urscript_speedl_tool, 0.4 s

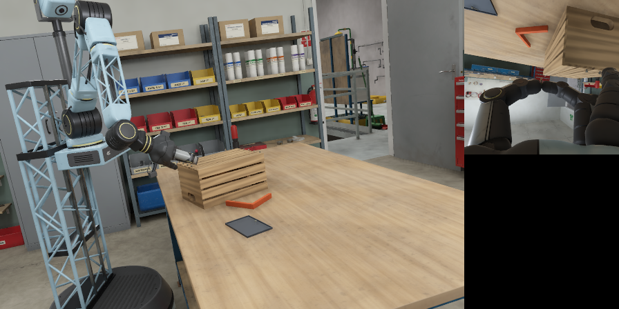R -182 278 1316, 70 52 49, -60 6 80, 0, tips 0 -12 158, 30 115 165, 0 10 161, -30 114 166. Base. Camera 1250, -3 20 98, 99 13 0

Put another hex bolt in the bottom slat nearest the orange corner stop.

speedl(in_tool([-0.034, 0.145, 0.047, -0.06, -0.74, 0.71]), a=5)
rq_move(255)
set_thumb([0.000, 0.000, 0.000])
set_index([0.000, 0.000, 0.000])
set_middle([0.000, 0.000, 0.000])
set_ring([0.000, 0.000, 0.000])
set_base([0.000, 0.000, 0.000])
